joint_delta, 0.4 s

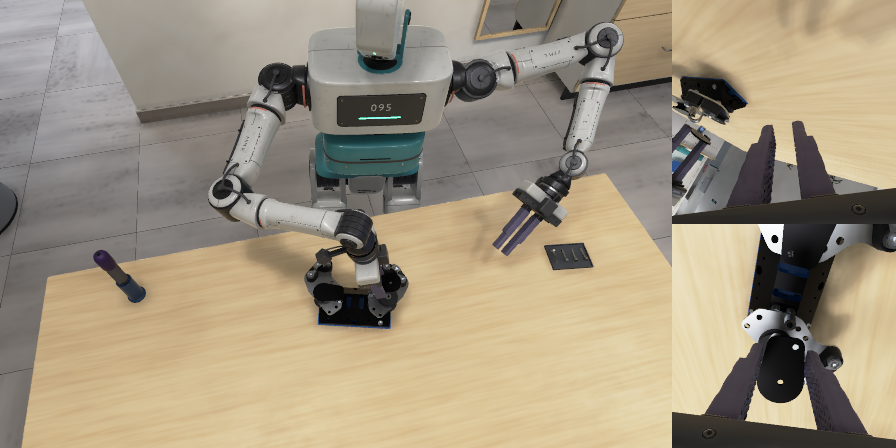R joints 76 22 -71 92 -96 90 -23, 472 -14 139, 0 26 -97, -100 0 0, 46. L joints 47 108 -79 125 -24 24 -53, 377 311 128, 53 -62 -58, 38 78 -49, 20. Torso joints 320. Base. Camera 926 -127 1114, -54 1 -84, 4 100 -1

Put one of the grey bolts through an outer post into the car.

R538403429406458572572490 L453593461527451367489500 B500500500
